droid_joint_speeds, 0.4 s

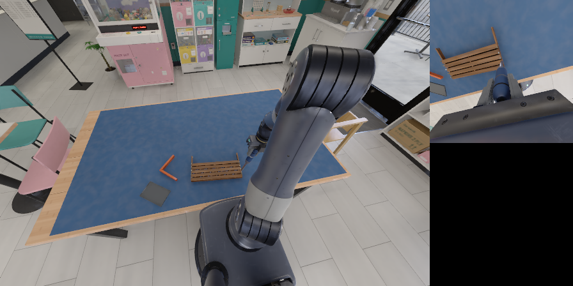R joints 29 28 111 12 45 -32, 362 -132 215, 1 16 -99, -11 -98 -16, 30. Torso joints 578. Base. Camera 13 137 836, 59 -12 -80, -20 -98 0

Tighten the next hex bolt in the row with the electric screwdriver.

[-0.40, -0.15, 0.20, -0.46, -0.21, 0.73, 1.00, 0.000, 0.000, 0.000, 0.000]
